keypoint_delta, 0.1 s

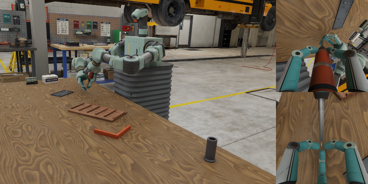R -370 460 1704, 37 74 -56, -93 34 -17, 13, tips 0 -15 133, 12 7 133, -13 7 133. L -322 356 1635, -35 77 54, -94 -30 -19, 27, tips 0 23 145, 18 -9 145, -19 -10 145. Base. Camera 502, 1 27 96, 100 -4 0

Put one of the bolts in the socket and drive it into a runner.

R500500500504498501496501499t500500500i500500500m500500501 L510486481516507501489498494t498471484i467518474m536523467
